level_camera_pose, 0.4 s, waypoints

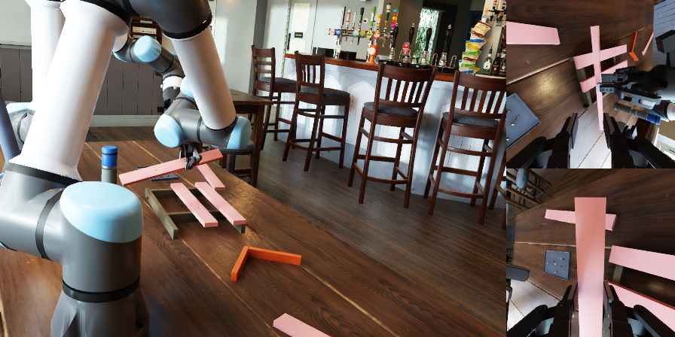R -161 362 1353, -12 81 57, 52 54 -67, 34. L -217 309 1454, 13 72 -68, 11 -69 -72, 36. Camera 1239, 3 27 96, 100 -10 0
R460591588488581557552554433034 L446577613513572432511431428036

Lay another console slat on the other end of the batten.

R457591579492590542582530451020 L456571620510585448476452416051
